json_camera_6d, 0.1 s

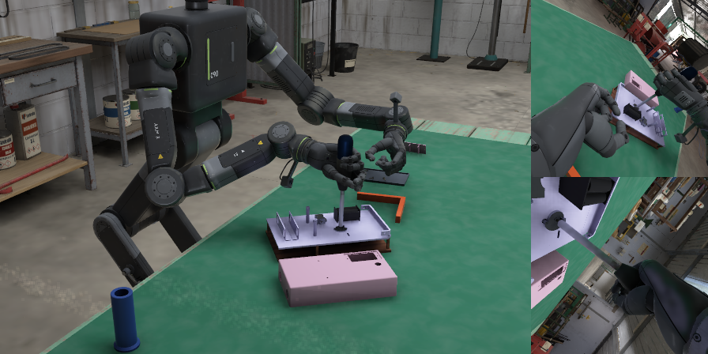R 193 16 1426, 27 46 -85, 95 3 32, 0, tips 17 48 122, 23 58 124, 5 51 124, -10 37 74, -23 36 72. L 278 -35 1674, -81 45 -37, -56 -45 69, 2, tips 18 -34 106, 18 -60 108, 6 -43 74, -10 -40 66, -21 -39 59. Base. Camera 719, -1 -93 -37
{"right": {"position": [0.193, 0.016, 1.426], "rotation": [-0.166, 0.889, 0.426, 0.948, 0.025, 0.316], "gripper": 0.000, "thumb": [0.017, 0.048, 0.122], "index": [0.023, 0.058, 0.124], "middle": [0.005, 0.051, 0.124], "ring": [-0.010, 0.037, 0.074], "little": [-0.023, 0.036, 0.072]}, "left": {"position": [0.278, -0.035, 1.674], "rotation": [-0.149, -0.771, -0.620, -0.563, -0.449, 0.694], "gripper": 0.002, "thumb": [0.018, -0.034, 0.106], "index": [0.018, -0.060, 0.108], "middle": [0.006, -0.043, 0.074], "ring": [-0.010, -0.040, 0.066], "little": [-0.021, -0.039, 0.059]}, "base": [0.000, 0.000, 0.000]}

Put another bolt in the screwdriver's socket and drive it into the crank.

{"right": {"position": [0.193, 0.020, 1.427], "rotation": [-0.167, 0.891, 0.422, 0.948, 0.028, 0.316], "gripper": 0.000, "thumb": [0.016, 0.053, 0.120], "index": [0.023, 0.056, 0.123], "middle": [0.005, 0.048, 0.123], "ring": [-0.010, 0.041, 0.066], "little": [-0.021, 0.039, 0.060]}, "left": {"position": [0.278, -0.035, 1.674], "rotation": [-0.148, -0.771, -0.620, -0.563, -0.449, 0.693], "gripper": 0.003, "thumb": [0.018, -0.034, 0.106], "index": [0.018, -0.060, 0.108], "middle": [0.006, -0.043, 0.074], "ring": [-0.010, -0.040, 0.066], "little": [-0.021, -0.040, 0.059]}, "base": [0.000, 0.000, 0.000]}
